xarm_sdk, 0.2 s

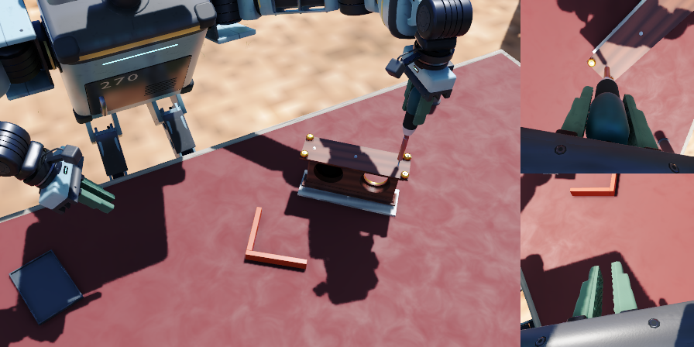R 475 -179 946, 21 61 -77, 94 -33 0, 13. L 602 423 1042, 0 -2 -100, -99 17 0, 34. Base. Camera 1166 -195 1727, -60 30 -74, 44 90 0
right.set_servo_cartesian([475.4, -178.6, 945.7, -179.9, -40.0, 70.5])
right.set_gripper_position(99)
left.set_servo_cartesian([601.7, 423.4, 1042.3, -179.7, -1.2, -99.6])
left.set_gripper_position(265)
base.move(0.0, 0.0, 0.0)

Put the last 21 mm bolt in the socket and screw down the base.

right.set_servo_cartesian([475.1, -178.7, 945.8, -179.9, -40.0, 70.5])
left.set_servo_cartesian([600.8, 421.6, 1042.3, -179.9, -1.1, -99.5])
left.set_gripper_position(0)
base.move(0.1, -0.1, 0.0)
